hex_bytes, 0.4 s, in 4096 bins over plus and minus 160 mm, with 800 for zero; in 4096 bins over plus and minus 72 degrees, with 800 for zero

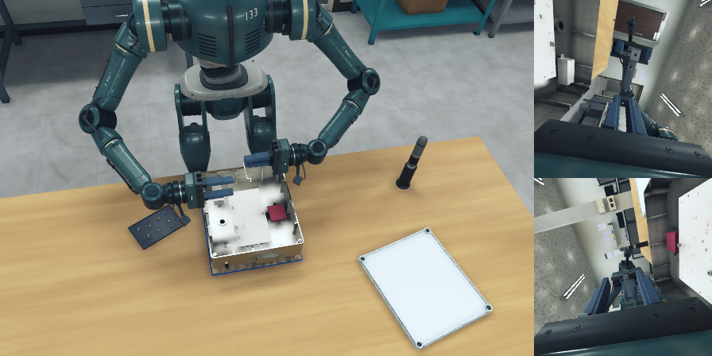R -64 1023 768, 98 1 20, -1 100 0, 45. L -11 1025 864, -98 1 -20, -1 -100 0, 12. Base. Camera 1978, 3 79 62, 100 -4 0

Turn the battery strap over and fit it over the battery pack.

8068048048077FB8049627FB8068087FA7FB809FFF800800800
